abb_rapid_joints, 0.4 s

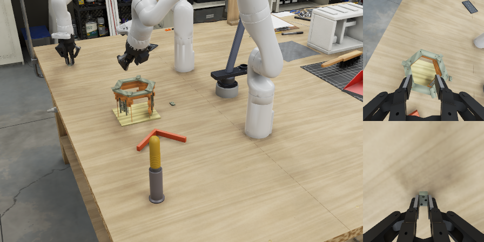R joints -27 54 4 76 -4 51 90, 569 -617 27, 1 0 -100, 85 -53 1, 15. L joints -10 23 -29 106 -35 47 80, 451 60 248, 1 -61 -79, -96 -23 17, 44. Camera 864 1395 827, -36 -78 -51, -91 42 0
T_ROB_R: MoveAbsJ [-27.5,53.8,3.9,75.5,-4.2,50.8,90.4], vmax, fine, tool0;
T_ROB_R: g_MoveTo 15.0;
T_ROB_L: MoveAbsJ [-9.7,23.0,-28.9,105.9,-35.0,47.2,79.7], vmax, fine, tool0;
T_ROB_L: g_MoveTo 44.1;

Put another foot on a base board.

T_ROB_R: MoveAbsJ [-27.5,53.7,3.9,75.6,-4.2,50.7,90.4], vmax, fine, tool0;
T_ROB_R: g_MoveTo 0.0;
T_ROB_L: MoveAbsJ [-32.0,38.6,-50.0,105.0,-44.3,46.0,103.1], vmax, fine, tool0;
T_ROB_L: g_MoveTo 44.7;
